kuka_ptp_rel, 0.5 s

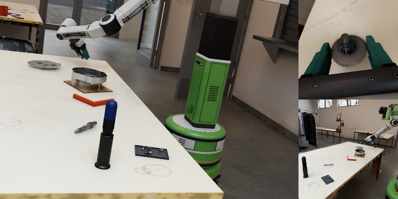R joints -24 47 91 69 -88 -84 -74, 661 -259 49, -53 -31 -79, -51 86 0, 67. Torso joints 505. Base. Camera 1095 2284 553, -33 -91 -27, -94 29 17

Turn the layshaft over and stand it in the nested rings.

PTP_REL {A1 0.22, A2 4.86, A3 5.43, A4 14.49, A5 16.22, A6 3.52, A7 -18.22}
GRIP(57.1)
